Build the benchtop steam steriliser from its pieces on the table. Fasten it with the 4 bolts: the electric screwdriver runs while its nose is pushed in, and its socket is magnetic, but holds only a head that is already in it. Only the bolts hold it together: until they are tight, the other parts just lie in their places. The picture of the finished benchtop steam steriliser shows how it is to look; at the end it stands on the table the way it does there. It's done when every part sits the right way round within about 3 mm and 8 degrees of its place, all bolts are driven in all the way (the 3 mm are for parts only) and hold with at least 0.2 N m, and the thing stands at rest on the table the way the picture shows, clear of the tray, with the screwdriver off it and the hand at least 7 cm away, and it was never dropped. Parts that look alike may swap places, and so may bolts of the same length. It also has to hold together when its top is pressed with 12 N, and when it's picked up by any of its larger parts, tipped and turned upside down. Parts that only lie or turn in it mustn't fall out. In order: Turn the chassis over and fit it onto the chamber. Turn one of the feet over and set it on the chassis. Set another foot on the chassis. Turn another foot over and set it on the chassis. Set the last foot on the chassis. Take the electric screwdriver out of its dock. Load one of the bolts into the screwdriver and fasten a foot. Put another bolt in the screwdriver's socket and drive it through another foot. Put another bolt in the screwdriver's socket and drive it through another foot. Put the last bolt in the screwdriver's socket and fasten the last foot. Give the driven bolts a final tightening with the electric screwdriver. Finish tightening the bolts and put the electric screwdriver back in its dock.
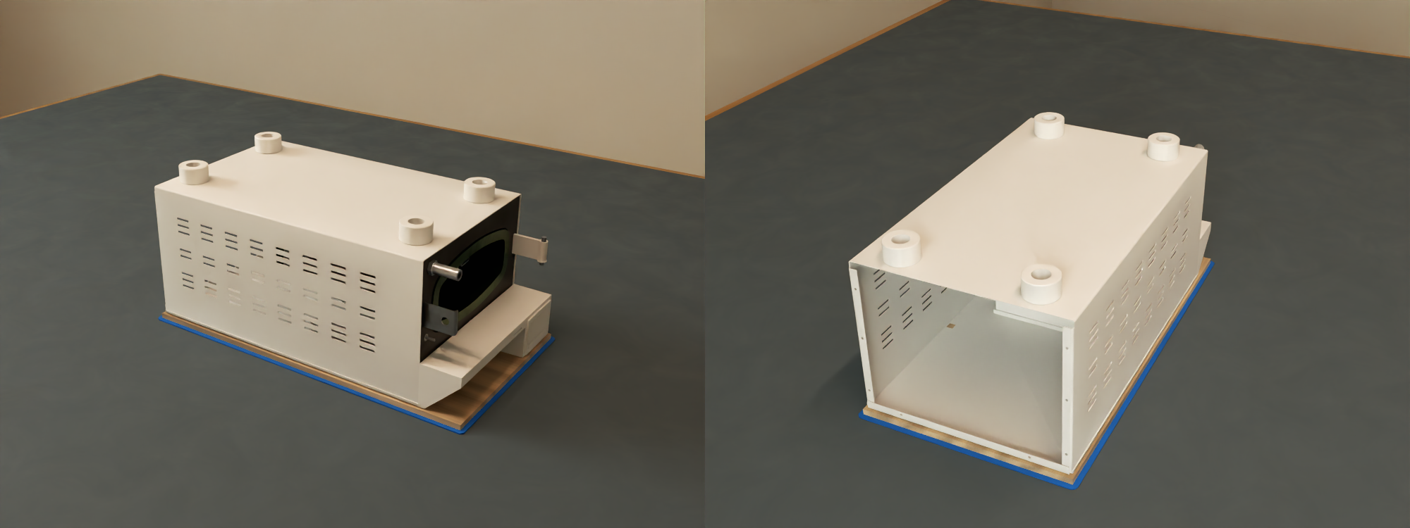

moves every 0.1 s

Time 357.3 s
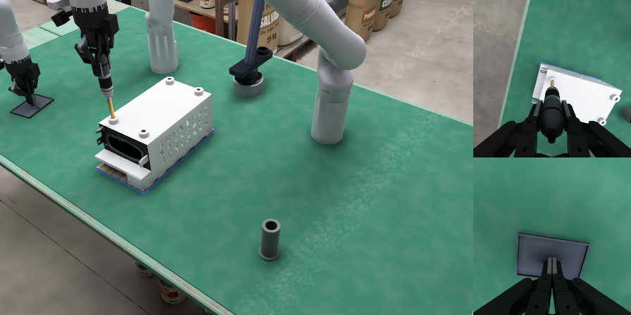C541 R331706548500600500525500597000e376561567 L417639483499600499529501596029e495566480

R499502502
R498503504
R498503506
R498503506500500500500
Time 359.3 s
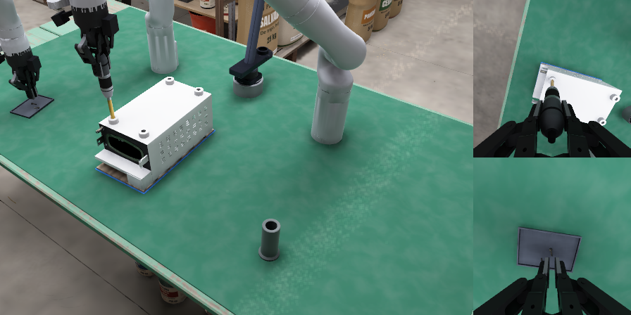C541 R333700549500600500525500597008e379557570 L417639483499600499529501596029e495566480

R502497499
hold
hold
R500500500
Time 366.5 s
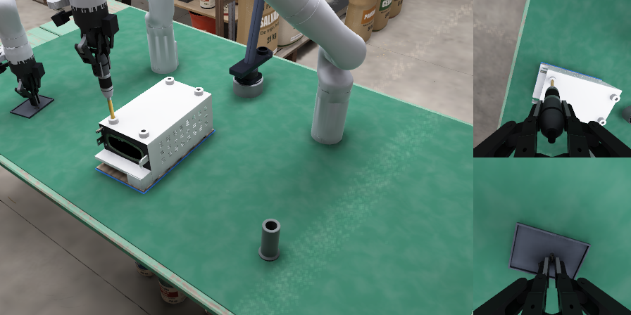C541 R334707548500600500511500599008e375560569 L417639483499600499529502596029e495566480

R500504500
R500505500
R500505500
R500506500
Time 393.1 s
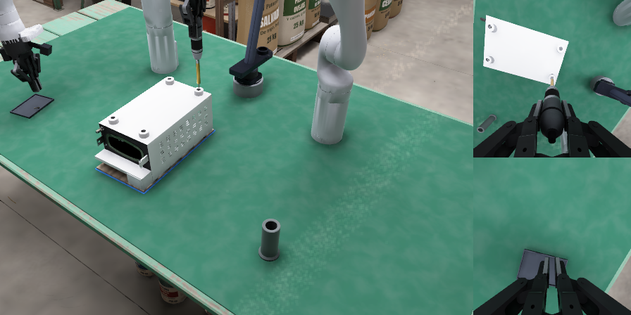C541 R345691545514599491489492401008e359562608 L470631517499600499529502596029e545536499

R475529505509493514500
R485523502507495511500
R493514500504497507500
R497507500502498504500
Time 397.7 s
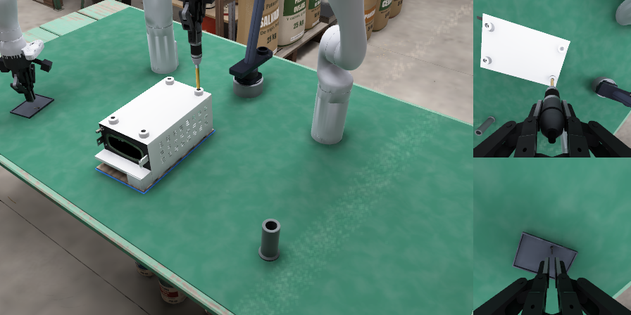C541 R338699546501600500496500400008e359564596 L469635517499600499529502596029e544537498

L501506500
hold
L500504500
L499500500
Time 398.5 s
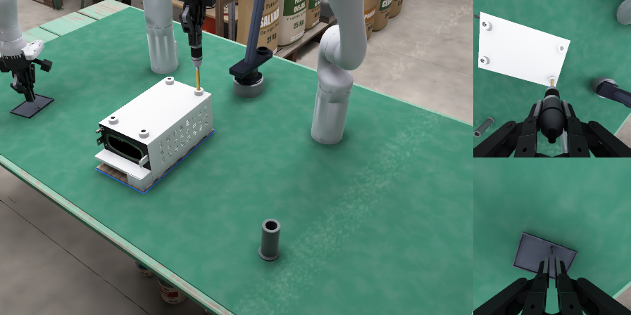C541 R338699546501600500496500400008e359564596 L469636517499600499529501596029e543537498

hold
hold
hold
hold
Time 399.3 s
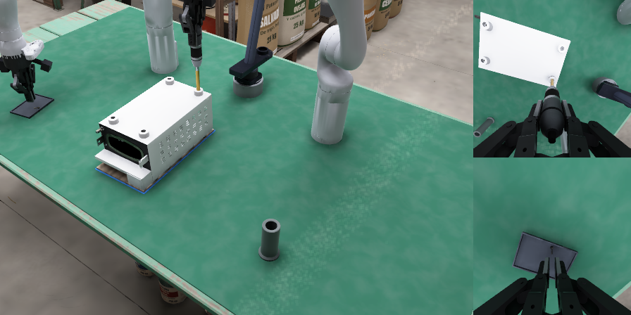C541 R338699546501600500496500400008e359564596 L469636517499600499529501596029e543537497

L503501501
L502501503
L500500504
L498500502
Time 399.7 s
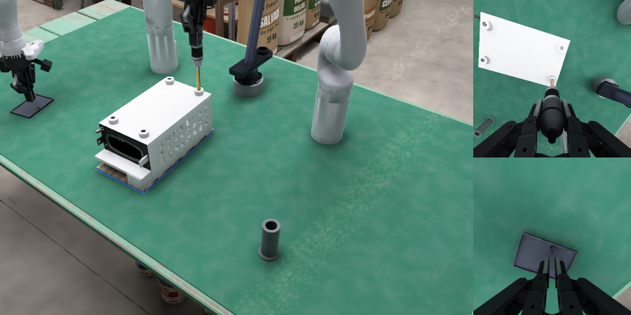C541 R338699546501600500496500400008e359564596 L470636517499600498529502596029e544537498

L497501498
L499501497
L501501497
L502500500
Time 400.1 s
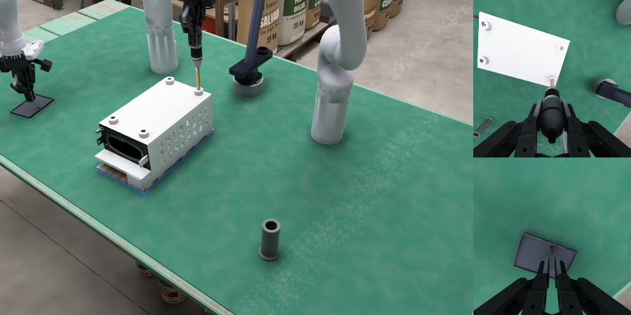C541 R338699546501600500496500400008e359564596 L469636517499600499529501596029e543537497

L502500502
L500501502
L499501501
L498501499
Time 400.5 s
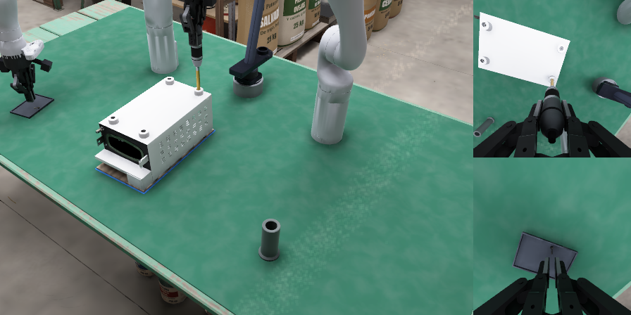C541 R338699546501600500496500400008e359564596 L469636517499600498529502596029e543537498

L499501497
L500501498
L502501499
L502500501
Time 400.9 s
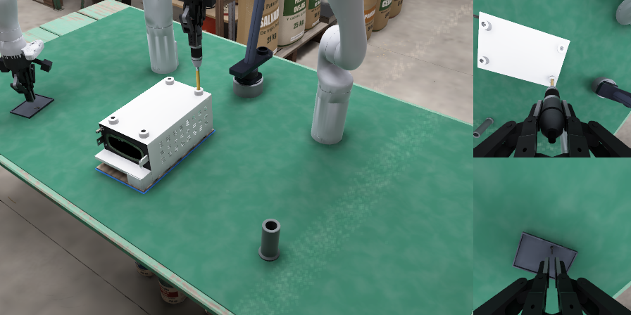C541 R338699546501600500496500400008e359564596 L469636517499600499529501596029e543537498

L500500501
hold
L498501500
L500501499
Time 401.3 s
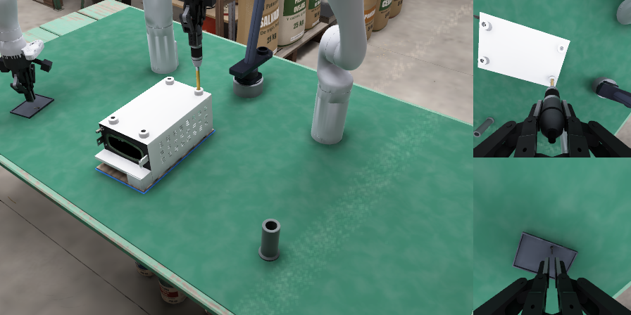C541 R338699546501600500496500400008e359564596 L469636517499600499529502596029e543537498

hold
hold
hold
hold
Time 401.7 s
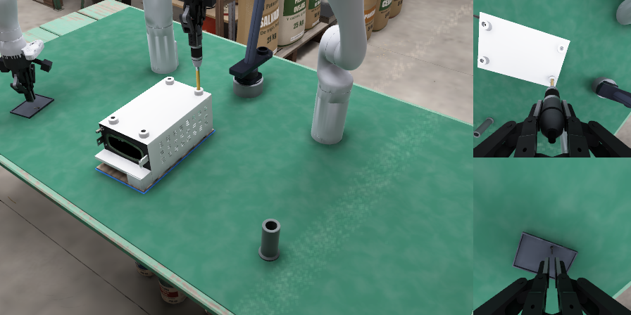C541 R338699546501600500496500400008e359564596 L469636517499600499529501596029e543537498

hold
hold
hold
hold
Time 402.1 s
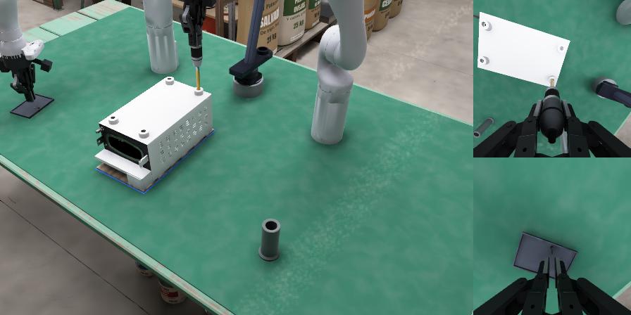C541 R338699546501600500496500400008e359564596 L469636517499600499529501596029e543537498

hold
hold
hold
hold
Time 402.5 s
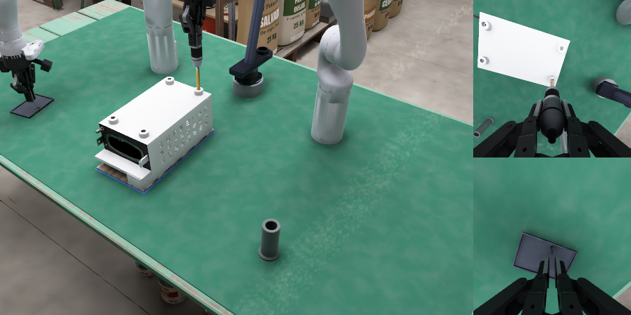C541 R338699546501600500496500400008e359564596 L469636517499600499529501596029e543537498

hold
hold
hold
hold
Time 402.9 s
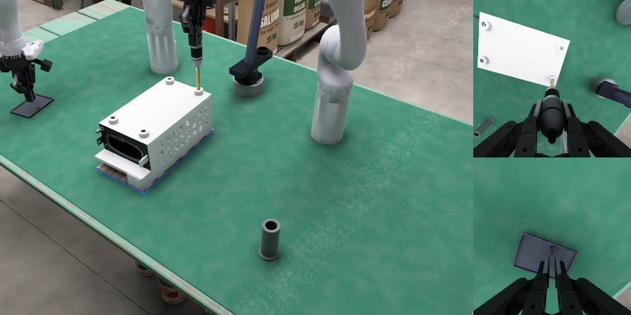C541 R338699546501600500496500400008e359564596 L469636517499600499529501596029e543537498

hold
hold
hold
hold
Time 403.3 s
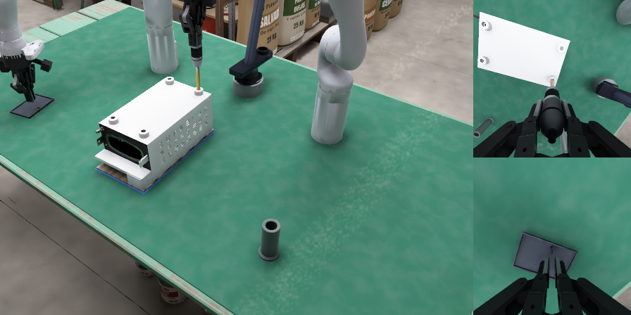C541 R338699546501600500496500400008e359564596 L469636517499600499529501596029e543537498

hold
hold
hold
hold
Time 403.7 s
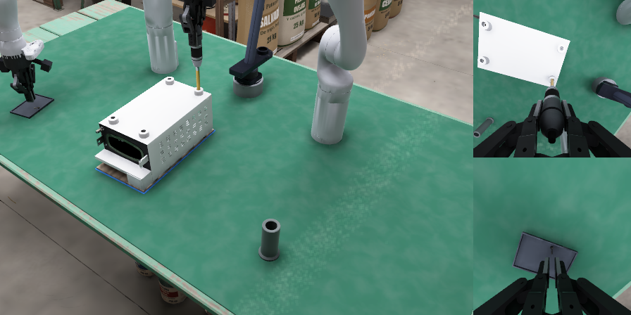C541 R338699546501600500496500400008e359564596 L469636517499600499529501596029e543537498

hold
hold
hold
hold
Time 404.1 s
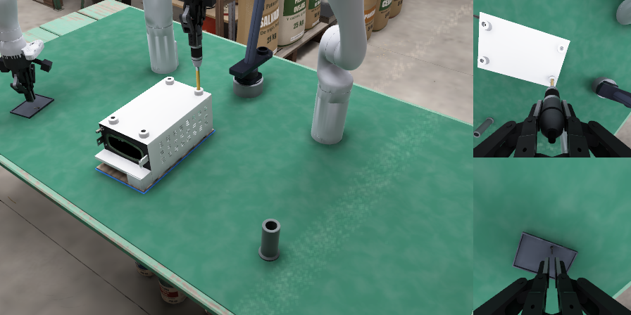C541 R338699546501600500496500400008e359564596 L469636517499600499529501596029e543537498

hold
hold
hold
hold
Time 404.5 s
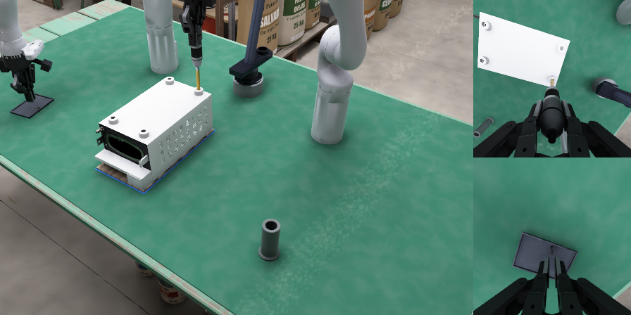C541 R338699546501600500496500400008e359564596 L469636517499600499529501596029e543537498

hold
hold
hold
hold
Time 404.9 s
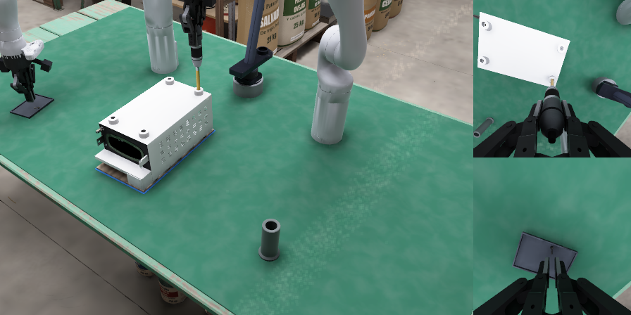C541 R338699546501600500496500400008e359564596 L469636517499600499529501596029e543537498

hold
hold
hold
hold
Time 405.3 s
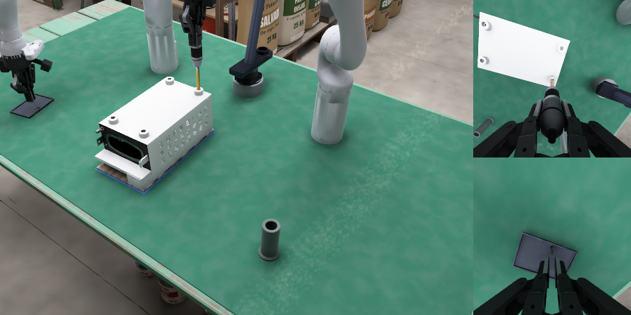C541 R338699546501600500496500400008e359564596 L469636517499600499529501596029e543537498

hold
hold
hold
hold
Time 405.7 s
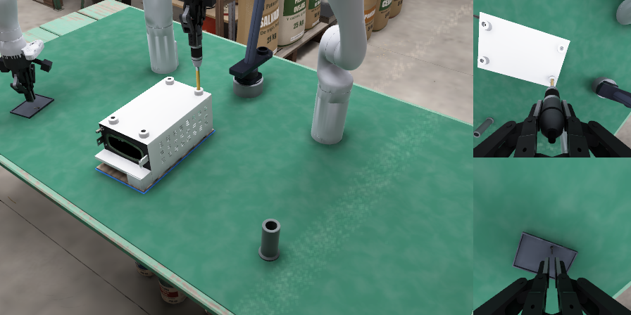C541 R338699546501600500496500400008e359564596 L469636517499600499529501596029e543537498

hold
hold
hold
hold
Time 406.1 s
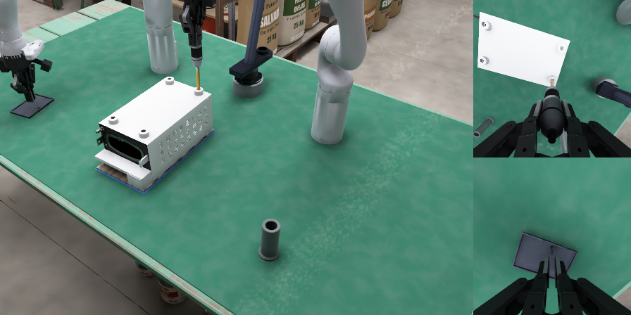C541 R338699546501600500496500400008e359564596 L469636517499600499529501596029e543537498

hold
hold
L500502500
L500503500
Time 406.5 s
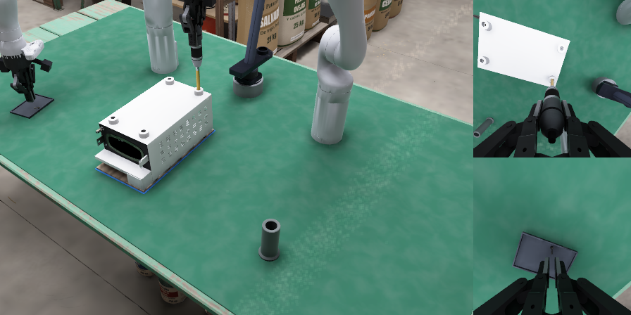C541 R338699546501600500496500400008e359564596 L469637517499600499529501596029e543537498

L500504500
L500504500
L500504499
L500504499
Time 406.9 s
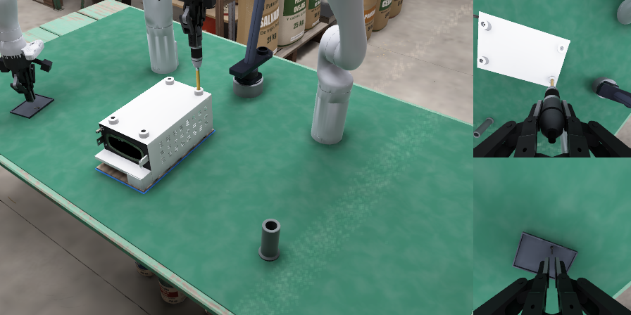C541 R338699546501600500496500400008e359564596 L469637517499600499529501596029e543537498

L500504499
hold
L501504500
hold
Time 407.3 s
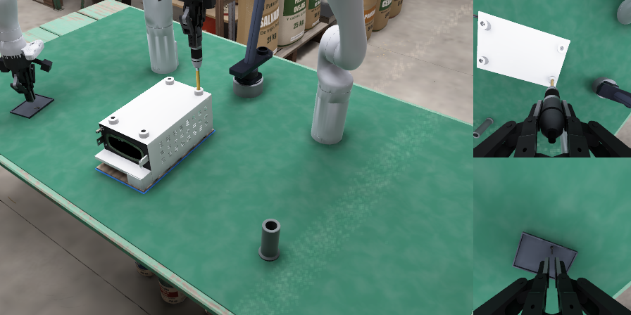C541 R338699546501600500496500400008e359564596 L469637517499600499529501596029e543537497

hold
L500504499
hold
hold
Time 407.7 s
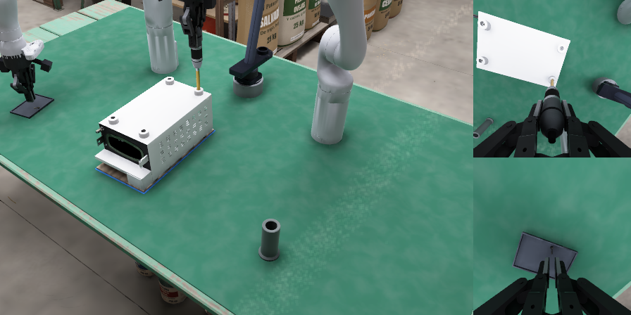C541 R338699546501600500496500400008e359564596 L469638517499600499529501596029e543537498

hold
Le500500504
hold
L500504500
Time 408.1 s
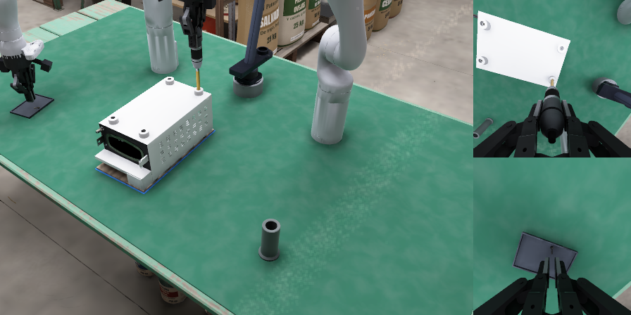C541 R338699546501600500496500400008e359564596 L469638517499600499529501596029e543537498

hold
hold
hold
hold
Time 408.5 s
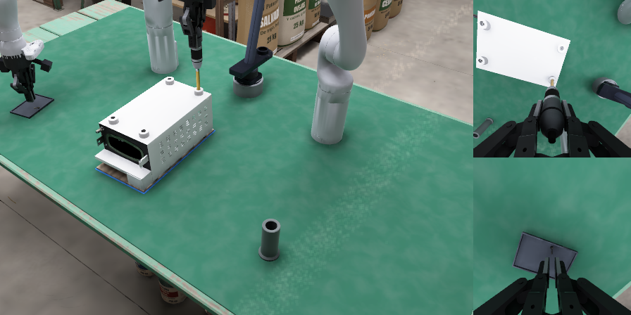C541 R338699546501600500496500400008e359564596 L469638517499600499529501596029e543537498

L500504500
hold
hold
L500504499
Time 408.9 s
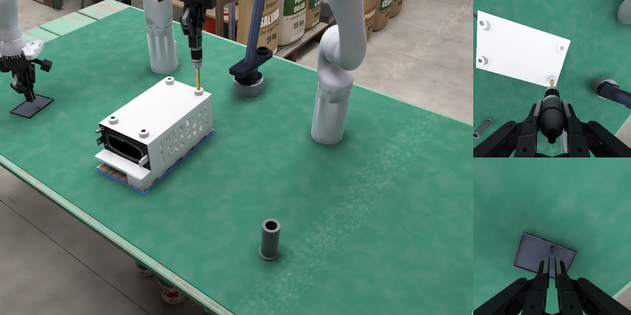C541 R338699546501600500496500400008e359564596 L469638517499600499529501596029e543537498

hold
hold
L501504500
hold
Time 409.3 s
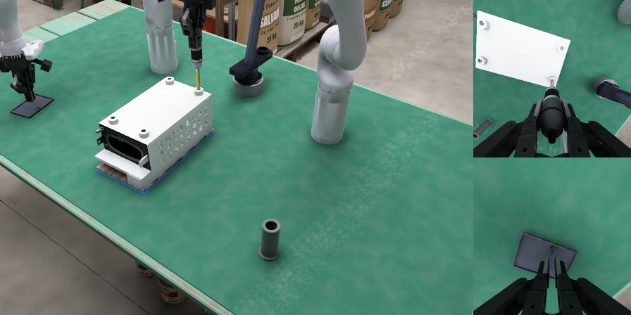C541 R338699546501600500496500400008e359564596 L469638517499600499529501596029e543537498

hold
hold
L500504500
hold
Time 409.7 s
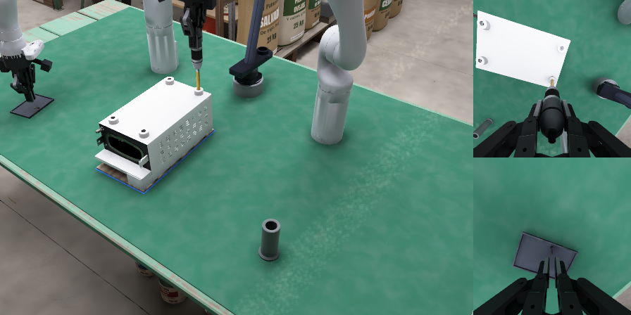C541 R338699546501600500496500400008e359564596 L469638517499600499529501596029e543537499

L500504500
hold
L500504499
hold
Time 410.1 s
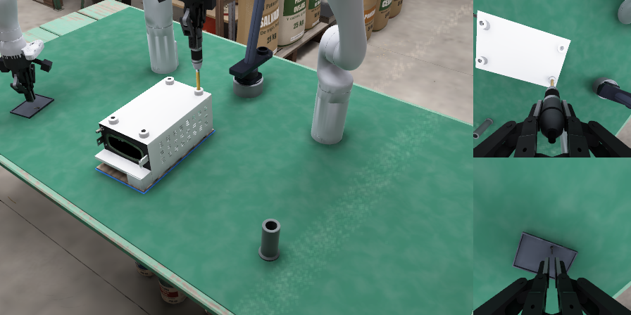C541 R338699546501600500496500400008e359564596 L469638517499600499529501596029e543537498

hold
L500504500
hold
R500502500
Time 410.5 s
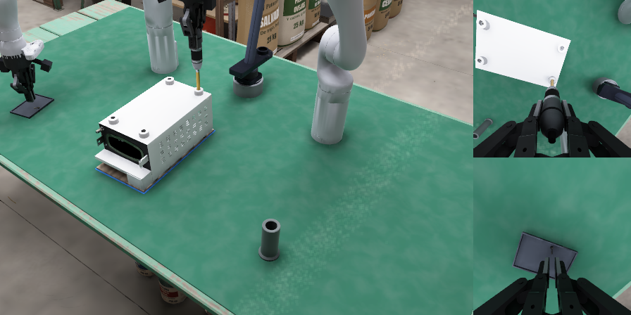C541 R338699546501600500496500400008e359564596 L469639517499600499529501596029e543537498

R500505500
R500509500500499500500 L500504499
R499511500
R499512501500499500500
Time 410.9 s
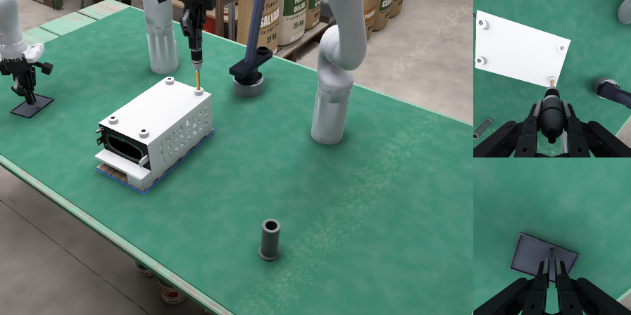C541 R338702546501600500497500400008e358565595 L469639517499600499529501596029e543537498

R500511500 L500504500500501500500
R501509500
R500507500
R500506500
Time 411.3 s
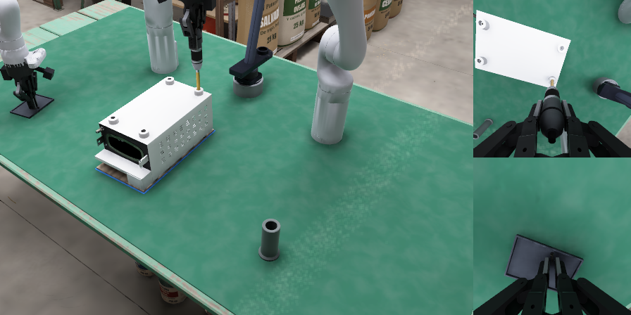C541 R338706546501600500497500400008e356567593 L469639517499600499530501596029e543537498

R500505500
R500504500
R500505501
R500506500
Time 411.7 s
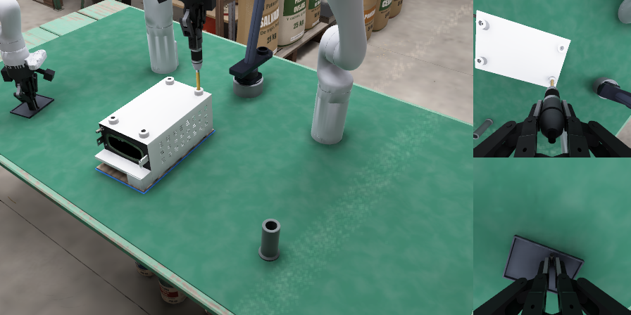C541 R338707546501600500497500400008e356568593 L469639517499600499530501596029e543537498

hold
hold
R500506501500500500500
hold
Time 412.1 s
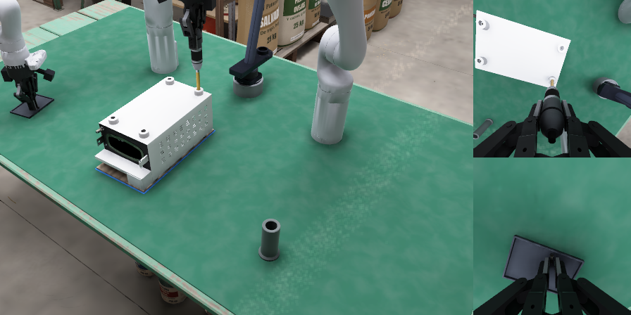C541 R338707546500600500497500400008e356568593 L469639517499600499530501596029e543537498

hold
hold
hold
R500506500500500500495
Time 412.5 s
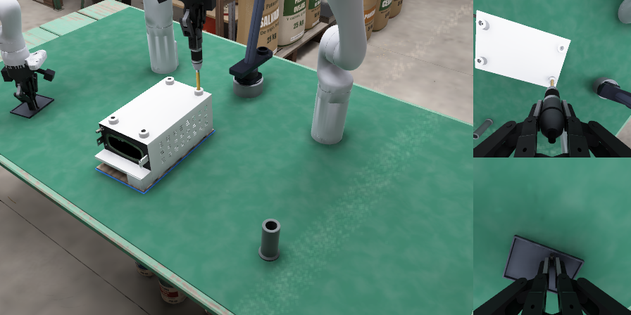C541 R338707546500600500497500400008e356568593 L469639517499600499530501596029e543537498

hold
hold
hold
hold
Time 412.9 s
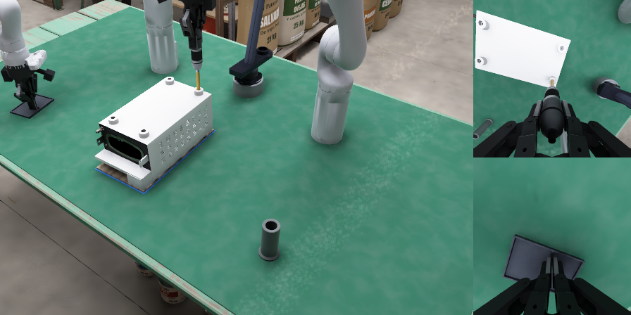C541 R338707546500600500497500400001e356568593 L469639517499600499530501596029e543537498

hold
R500505500
R501503500
R501500500
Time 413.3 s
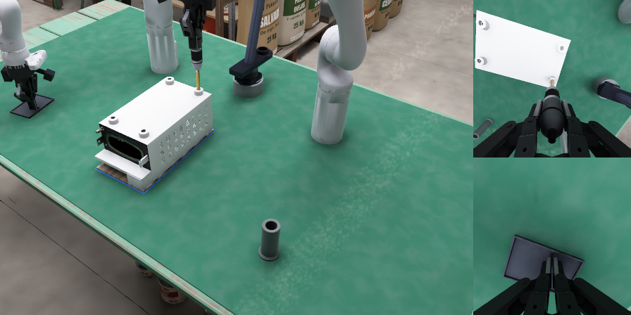C541 R338707546500600500497500400001e356568593 L469639517499600499530501596029e543537498

R500495501
R500488501
R498483500500500500500
R500484499
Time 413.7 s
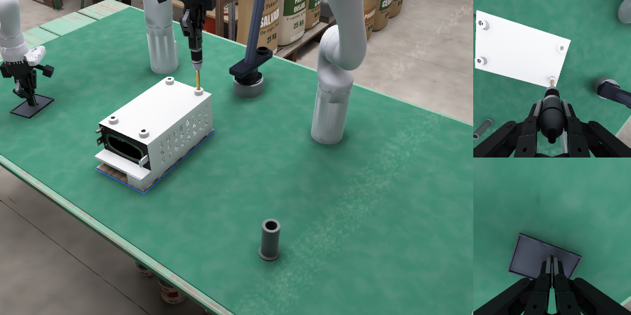C541 R338704546500600500498500400001e357565595 L469639517499600499530501596029e543537498

R500489500
R500494500
hold
R500499500
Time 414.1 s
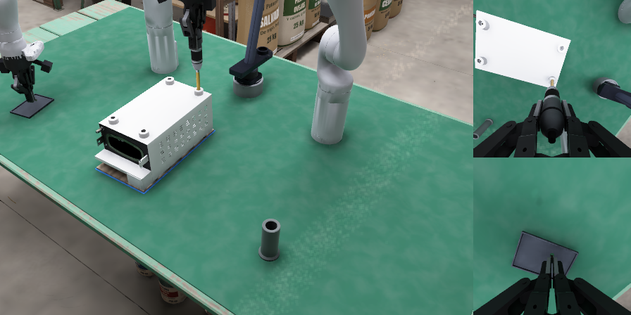C541 R338700546501600500498500400001e359564596 L469639517499600499530501596029e543537498

hold
hold
hold
hold
